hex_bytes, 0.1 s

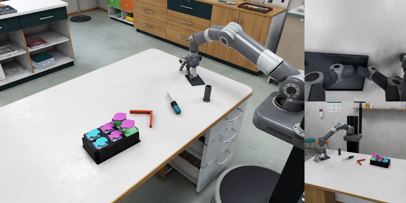R 281 906 1626, -3 100 8, -28 -8 96, 0, tips 0 -13 158, 30 106 171, 0 10 160, -30 105 171. Base. Camera 915, 1 57 82, 100 -1 0

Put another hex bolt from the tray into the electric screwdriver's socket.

800800800800800800F4D8007F380080080080080080F802800800800800800800
